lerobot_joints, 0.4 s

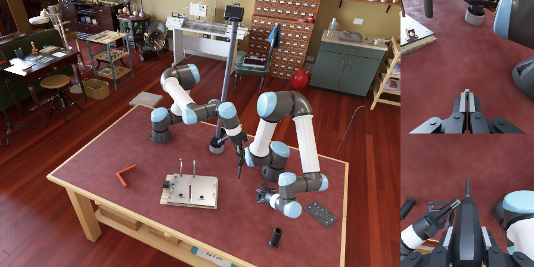R joints 51 24 68 103 73 -57, 340 259 333, -12 33 -94, -94 -34 0, 32. L joints -33 11 121 74 78 23, 346 392 106, -58 -62 -52, -80 55 23, 2. Camera 1371 488 1252, -72 -33 -61, -42 91 2
{"right_j1.pos": 51.3, "right_j2.pos": 23.8, "right_j3.pos": 68.1, "right_j4.pos": 102.7, "right_j5.pos": 72.7, "right_j6.pos": -56.8, "right_grip.pos": 37, "left_j1.pos": -33.2, "left_j2.pos": 11.1, "left_j3.pos": 121.1, "left_j4.pos": 73.5, "left_j5.pos": 78.3, "left_j6.pos": 23.0, "left_grip.pos": 2}

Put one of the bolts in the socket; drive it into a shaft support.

{"right_j1.pos": 51.3, "right_j2.pos": 23.8, "right_j3.pos": 68.0, "right_j4.pos": 102.6, "right_j5.pos": 72.6, "right_j6.pos": -56.8, "right_grip.pos": 26, "left_j1.pos": -24.2, "left_j2.pos": 20.2, "left_j3.pos": 114.0, "left_j4.pos": 64.7, "left_j5.pos": 75.2, "left_j6.pos": 14.1, "left_grip.pos": 0}
